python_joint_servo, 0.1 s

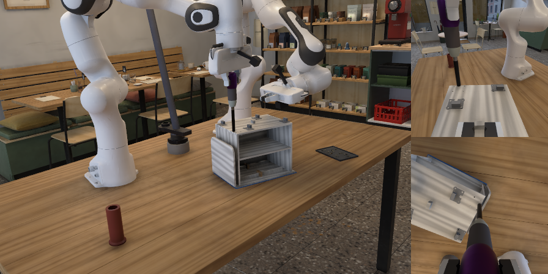R joints 37 -17 -4 131 -1 65 26, 447 -112 1131, 0 0 -100, 14 -99 0, 36. L joints 49 8 -36 136 82 91 36, 450 64 1039, -33 -93 -16, -94 34 0, 10. Camera 1325 -1063 1343, -70 65 -30, 69 72 -6
right.servo_j([0.653, -0.298, -0.078, 2.292, -0.025, 1.139, 0.447])
right.gripper.move(0.036)
left.servo_j([0.849, 0.147, -0.630, 2.372, 1.429, 1.582, 0.633])
left.gripper.move(0.010)

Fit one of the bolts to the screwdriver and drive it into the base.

right.servo_j([0.652, -0.300, -0.076, 2.301, -0.028, 1.133, 0.448])
right.gripper.move(0.027)
